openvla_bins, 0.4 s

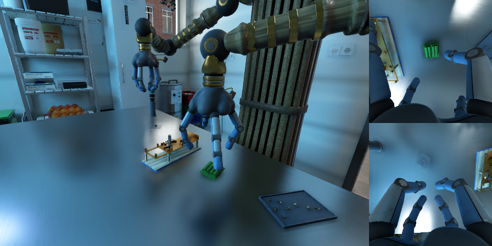R -196 -184 891, -1 95 31, -25 29 -92, 40, tips 0 -29 179, 30 0 179, 0 30 179, -30 1 179. L 79 67 536, -1 95 32, 100 1 0, 100, tips 0 60 179, 146 0 157, 0 -59 179, -143 0 160. Base. Camera 345, 1 -95 -32

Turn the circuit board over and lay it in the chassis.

124 123 135 129 129 128 52 128 128 128 128 128 128 128 128 128 128 128 128 128 128 128 128 128 128 131 128 128 128 128 128 128 128 128 128 127 128 127 128 128 128
